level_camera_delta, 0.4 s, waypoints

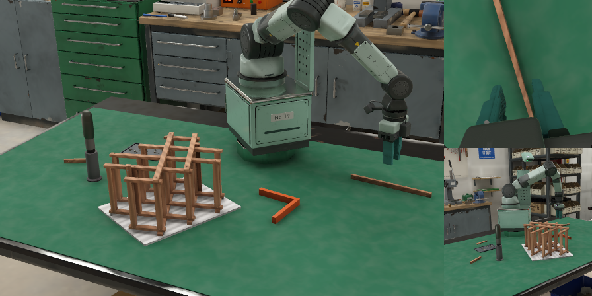R 466 797 1738, 1 100 0, -63 0 -78, 34. Camera 896, -1 40 92, 100 3 0

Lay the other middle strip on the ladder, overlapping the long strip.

R502536502500491500500
